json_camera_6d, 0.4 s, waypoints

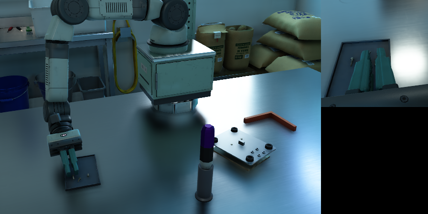R -254 182 942, 37 76 -54, -91 18 -37, 11. Camera 1364, -1 -90 -44
{"arm": {"position": [-0.254, 0.182, 0.942], "rotation": [0.176, -0.628, -0.758, -0.912, 0.185, -0.365], "gripper": 0.011}}

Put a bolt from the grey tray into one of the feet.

{"arm": {"position": [-0.254, 0.186, 0.944], "rotation": [0.180, -0.625, -0.760, -0.909, 0.190, -0.372], "gripper": 0.011}}
